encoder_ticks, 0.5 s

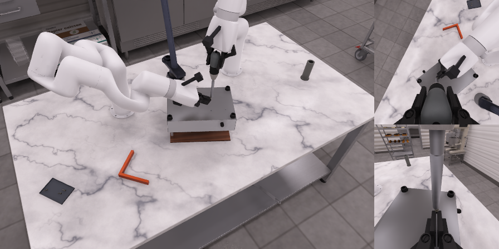R joints 91 -53 -82 163 -51 -3 -18, 392 -68 228, 30 82 -49, 94 -34 1, 2. L joints 2 -11 37 101 16 70 -29, 404 -38 418, 14 -31 -94, -91 -42 1, 36. Camera 1110 -552 1049, -58 33 -75, 49 87 0
3088,1443,1115,3900,1464,2010,1840,2,2072,1920,2465,3198,2233,2849,1720,36

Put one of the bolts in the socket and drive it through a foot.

3087,1440,1114,3901,1463,2011,1839,0,2065,1912,2482,3202,2209,2840,1806,26
